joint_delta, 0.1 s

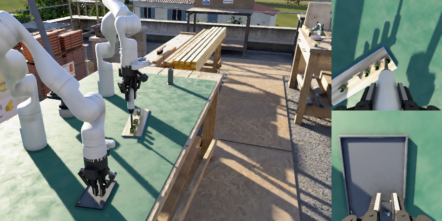R joints -49 51 -40 96 42 48 89, 502 -541 37, 0 0 -100, 99 14 0, 15. L joints 47 40 -4 67 3 73 -32, 431 -106 209, 0 -1 -100, -32 -95 1, 32. Camera 958 -1223 702, -28 86 -42, 95 31 1

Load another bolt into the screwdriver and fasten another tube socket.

R501501500501500499500495 L500499500499500501500468
